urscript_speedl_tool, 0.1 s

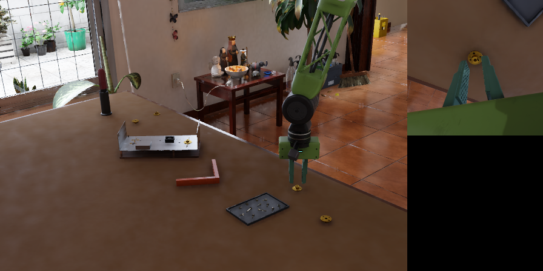R 247 703 1271, 0 100 0, -99 0 10, 24. Base. Camera 725, -2 39 92, 100 4 0

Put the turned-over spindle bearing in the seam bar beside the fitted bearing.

speedl(in_tool([0.000, 0.000, 0.020, 0.00, 0.00, -0.09]), a=5)
rq_move(189)
set_base([0.000, 0.000, 0.00])
